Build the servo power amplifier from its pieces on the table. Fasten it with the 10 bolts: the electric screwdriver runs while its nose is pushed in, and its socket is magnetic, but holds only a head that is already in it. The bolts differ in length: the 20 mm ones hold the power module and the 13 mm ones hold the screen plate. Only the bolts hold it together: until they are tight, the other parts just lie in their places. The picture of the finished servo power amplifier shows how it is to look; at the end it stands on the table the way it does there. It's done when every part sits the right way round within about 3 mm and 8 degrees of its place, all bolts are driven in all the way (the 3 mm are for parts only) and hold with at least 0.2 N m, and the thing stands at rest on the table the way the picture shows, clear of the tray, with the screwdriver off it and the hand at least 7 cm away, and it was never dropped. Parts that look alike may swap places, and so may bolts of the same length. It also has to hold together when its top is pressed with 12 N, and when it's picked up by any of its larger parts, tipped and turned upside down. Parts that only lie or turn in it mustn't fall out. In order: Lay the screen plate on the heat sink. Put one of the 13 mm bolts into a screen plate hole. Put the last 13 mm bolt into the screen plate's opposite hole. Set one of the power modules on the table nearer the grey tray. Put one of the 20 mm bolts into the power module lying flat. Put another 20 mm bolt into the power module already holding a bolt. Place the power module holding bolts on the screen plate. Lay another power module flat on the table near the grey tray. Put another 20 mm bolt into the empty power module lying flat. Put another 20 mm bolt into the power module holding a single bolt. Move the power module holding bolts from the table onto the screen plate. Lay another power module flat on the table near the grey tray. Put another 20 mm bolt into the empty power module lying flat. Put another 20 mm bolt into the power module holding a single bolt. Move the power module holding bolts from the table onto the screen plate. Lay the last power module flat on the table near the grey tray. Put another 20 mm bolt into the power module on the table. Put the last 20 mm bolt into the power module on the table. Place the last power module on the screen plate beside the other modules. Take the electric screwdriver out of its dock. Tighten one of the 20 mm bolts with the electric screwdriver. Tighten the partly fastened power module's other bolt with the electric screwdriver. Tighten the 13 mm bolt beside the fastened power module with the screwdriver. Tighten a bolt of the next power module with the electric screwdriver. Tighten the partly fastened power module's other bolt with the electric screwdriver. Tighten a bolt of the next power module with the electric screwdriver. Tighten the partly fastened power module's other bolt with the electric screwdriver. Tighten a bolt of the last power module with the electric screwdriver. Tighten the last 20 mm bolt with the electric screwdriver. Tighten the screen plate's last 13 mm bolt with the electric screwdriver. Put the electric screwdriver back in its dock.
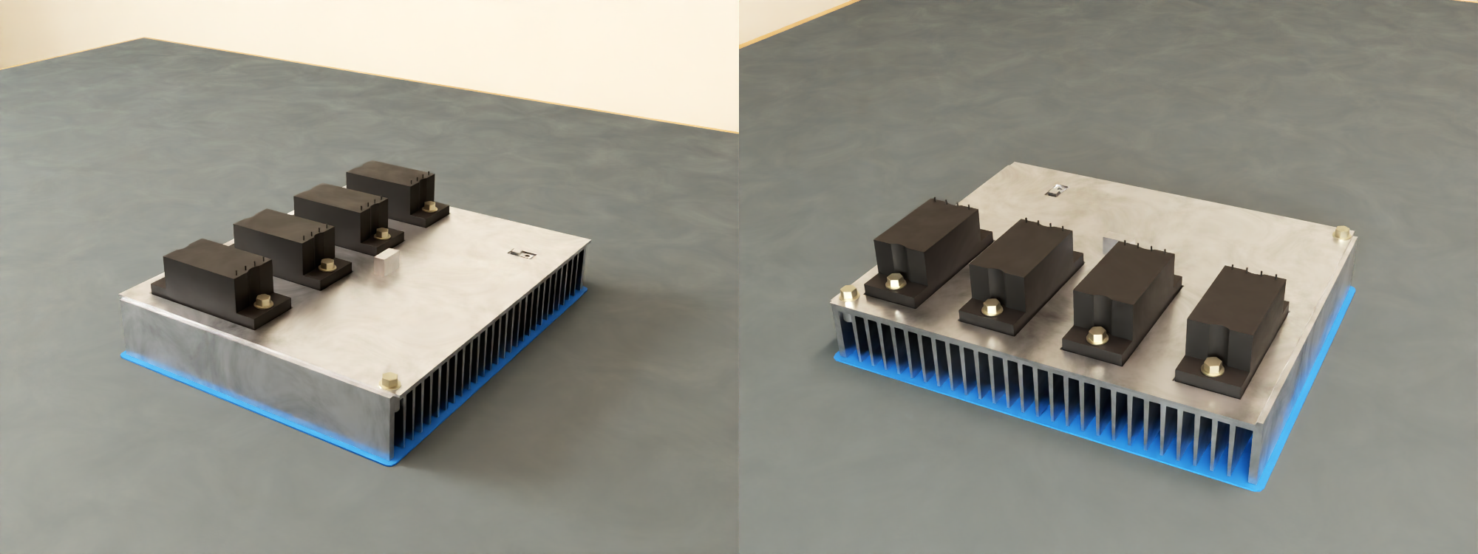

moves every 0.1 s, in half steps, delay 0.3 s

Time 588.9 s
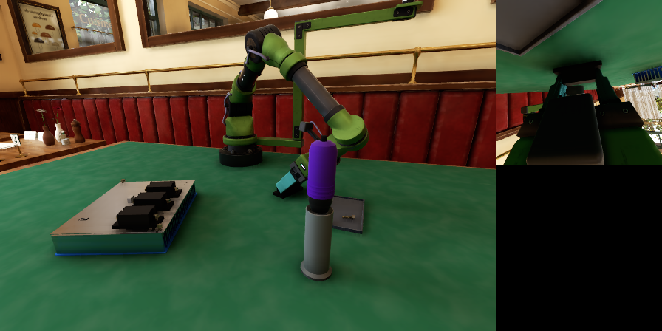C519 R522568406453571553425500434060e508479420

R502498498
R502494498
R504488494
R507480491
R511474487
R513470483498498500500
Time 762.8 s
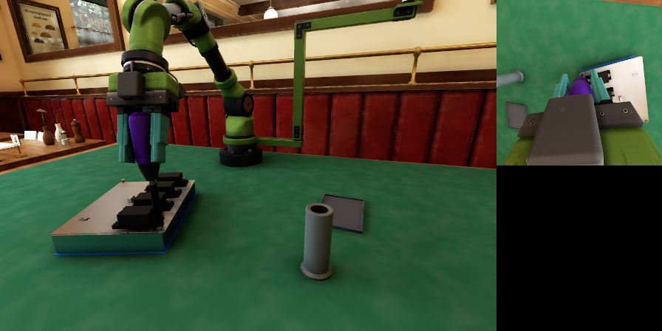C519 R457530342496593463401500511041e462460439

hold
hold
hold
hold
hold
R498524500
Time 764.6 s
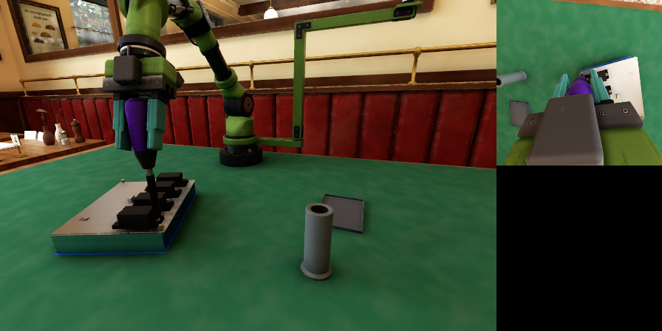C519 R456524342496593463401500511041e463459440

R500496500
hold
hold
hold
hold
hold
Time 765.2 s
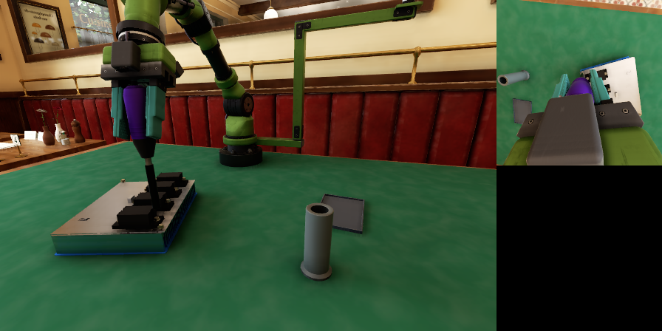C519 R456520342496593463401500511041e463458441

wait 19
R498500500
R498506502
R498512502
R498516500
R498520498
R500518498
R502516500
R502512500
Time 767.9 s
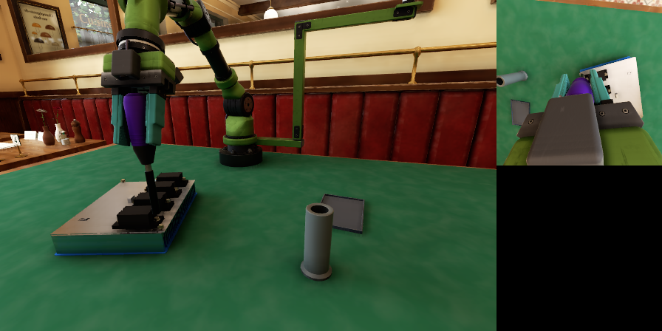C519 R456523342496593463401500511041e463459440

R500508500
R500504500
hold
hold
hold
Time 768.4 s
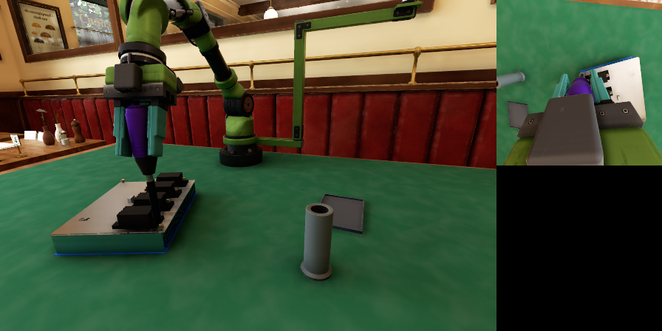C519 R456527342496593463401500511041e462460439

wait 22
R502500502
hold
R502500502
R502502502
R502504500
R500506500
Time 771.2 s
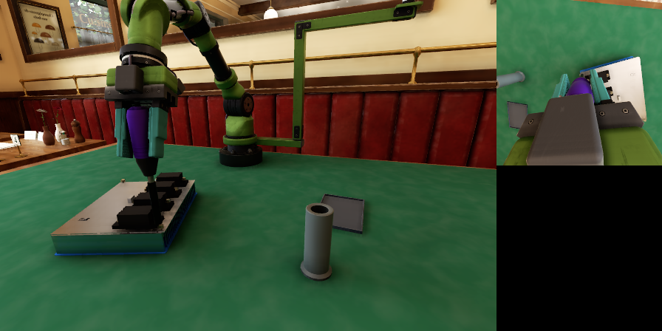C519 R456527342496593463401500511041e462459440

R500506500
R500506500
R500508500500502500500
R500510500
hold
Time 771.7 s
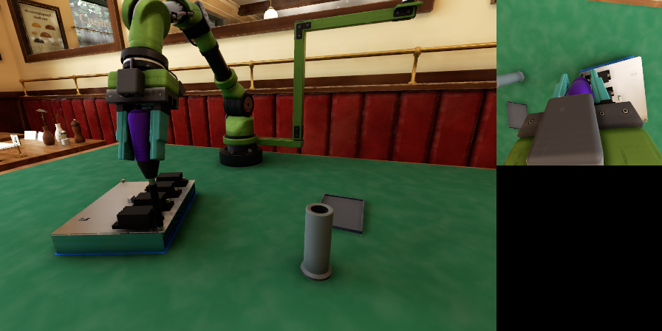C519 R457529342496593463401500511041e462460439

R500508500
hold
R498508500
hold
hold
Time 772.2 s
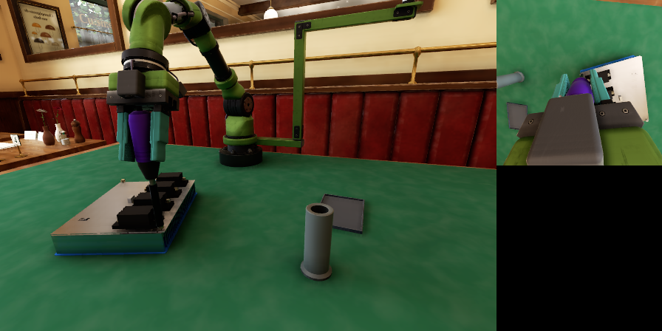C519 R457529342496593463401500512041e462460439

R500508500500500500500
hold
hold
hold
hold
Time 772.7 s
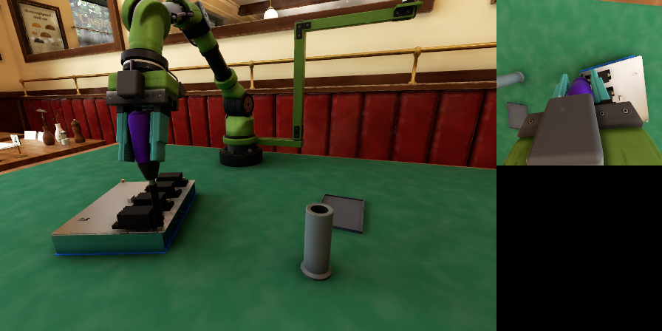C519 R457529342496593463401500512041e462460439

hold
R502508502
R504508500
R506508500
R506508502
R506508504
R503508506
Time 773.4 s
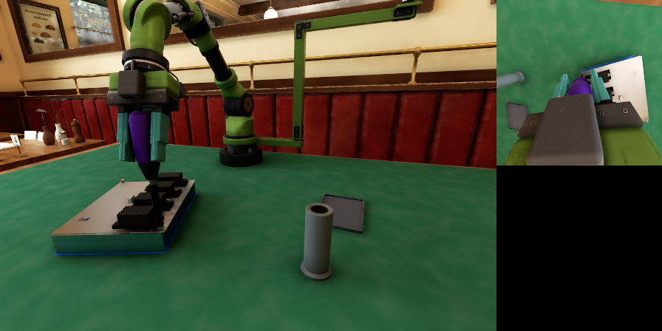C519 R457529342496593463401500512041e462459439

R502508506
R498508506
R496508506
R496508506
R494510505
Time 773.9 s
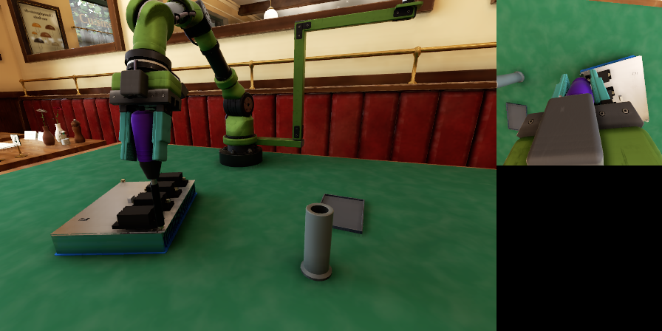C519 R457529343495592462401500511041e463459440

R492510503
R490510501
R490508499
R492510497
R494508496
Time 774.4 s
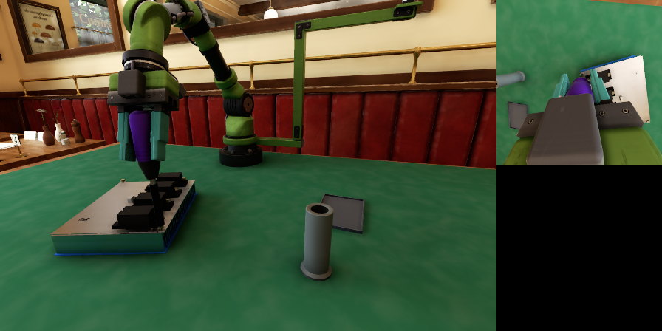C519 R456529343497592462401502511041e462459441

R494508496
R496508496
R498508494
R500506494
R500506494
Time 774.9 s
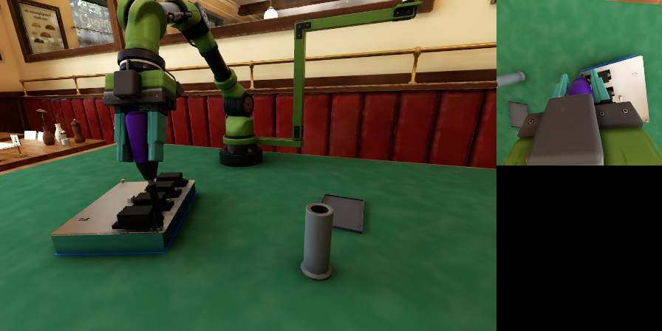C519 R456529342498593464401502512041e461460439

R502508496
R504508498
hold
R504506500
R502506502
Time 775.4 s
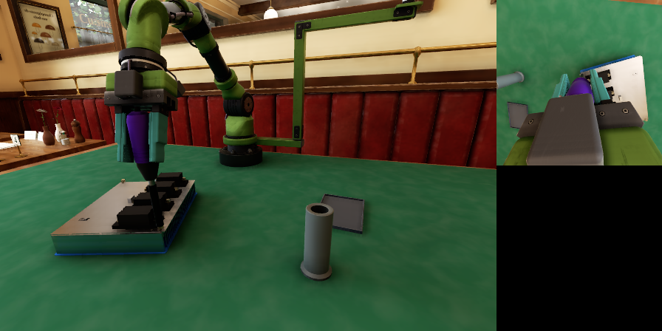C519 R457529341496594465401501512041e462461438

R498508502
R496508502
R498508504
hold
R498508502
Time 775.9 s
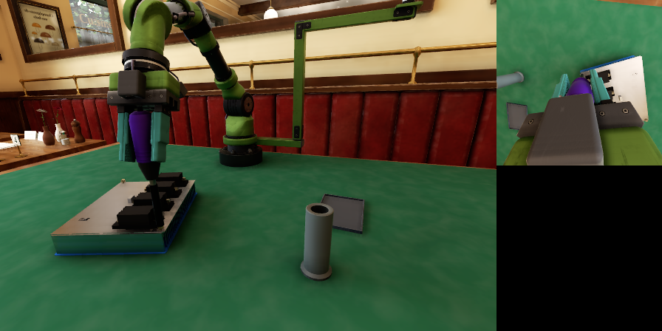C519 R457529342496593463401500511041e463460439

hold
hold
hold
hold
hold
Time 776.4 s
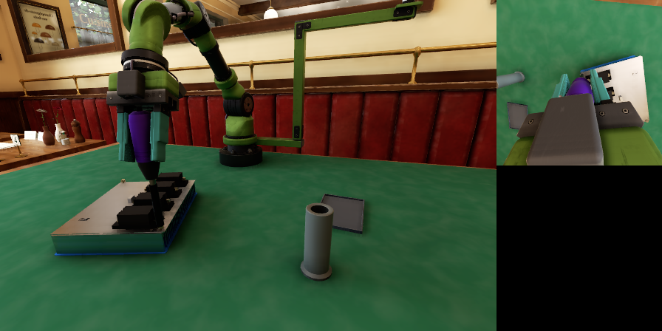C519 R457529342496593463401501511041e462460439

hold
R500508500
R502508500
R506508498
R508508499
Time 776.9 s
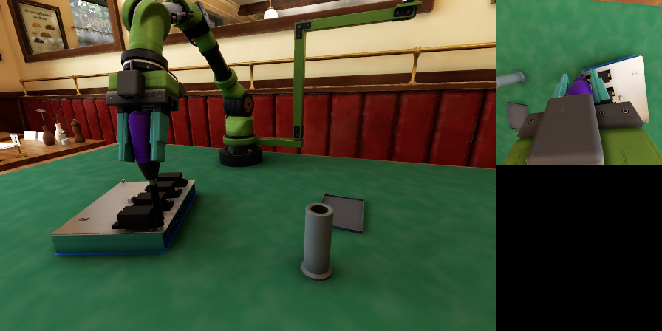C519 R457529342497593463401501511041e462460439

R508508499
R508508501
R506508504
R505508506
R503508506
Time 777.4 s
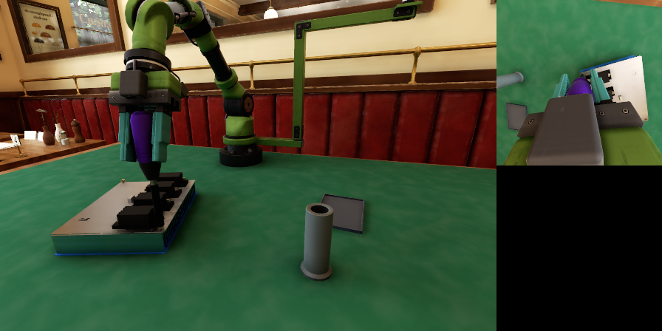C519 R457529342495593464401499512041e463460439

R501508508
R499508508
R497510508
R495510508
R493510507
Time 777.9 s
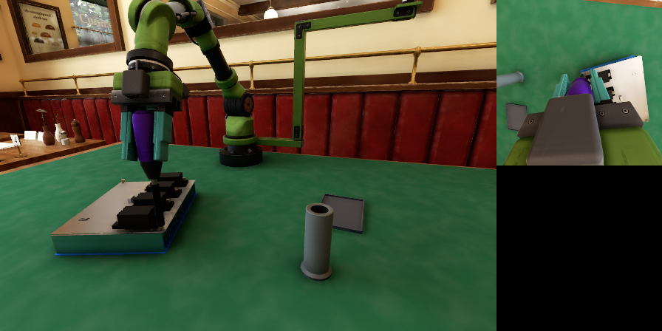C519 R458529343495592462401499511041e463458440

R492510505
R492508503
R490508501
R490508499
R490508497
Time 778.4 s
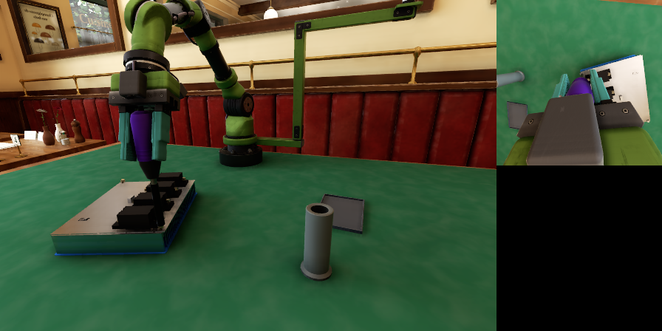C519 R457529343497592462401501511041e462459441

R490508497
R492508495
R493506493
R495506494
R495508494
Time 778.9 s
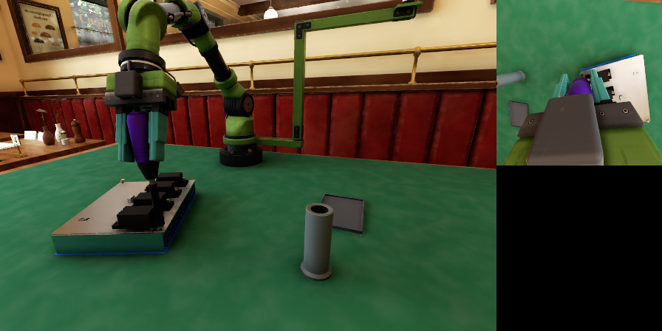C519 R456529343498593463401503511041e461460440

R498508496
R500504494
R502504494
R504504494
R506504497
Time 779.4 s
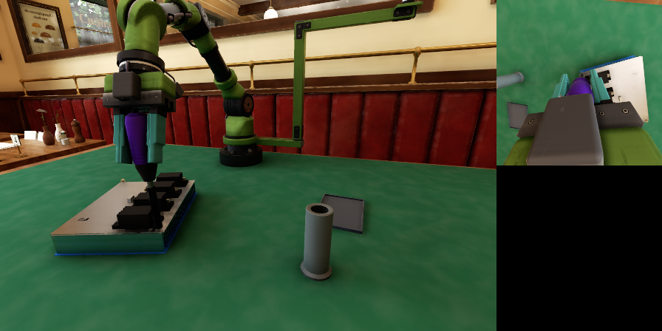C519 R456530341497593464401501512041e462461438

R506504498
R508504499
R508504499
R510504501
R510504503
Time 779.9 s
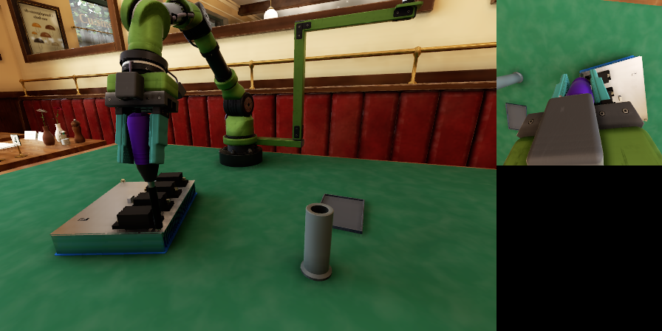C519 R456530341495593465401499512041e463460438

R510504505
R510504505
R507504507
hold
R504506504
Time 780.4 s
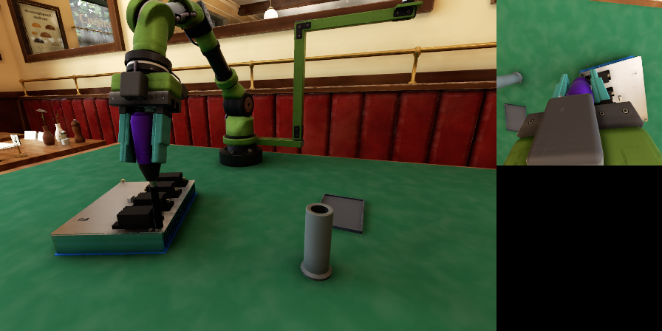C519 R457530342494593463401498512041e464459439

R502506502
R500506500
R500506500
R498506500
R498504500
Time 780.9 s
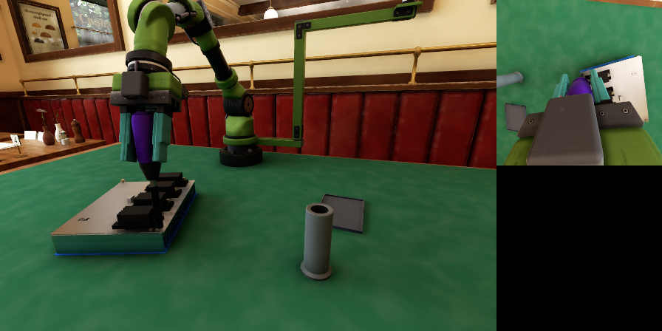C519 R457529342495592462401499511041e463459440

hold
R500504500
hold
hold
hold
